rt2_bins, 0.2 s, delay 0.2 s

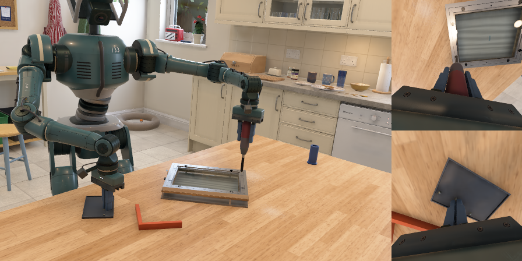R 518 -79 15, 0 0 -100, -92 -39 0, 2. L 510 454 198, 0 0 -100, -79 -61 0, 35. Base. Camera 1623 -395 614, -84 47 -28, 47 88 7

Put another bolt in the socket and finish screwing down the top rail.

0 128 128 128 128 128 128 254 128 128 125 128 128 128 253 128 128 128
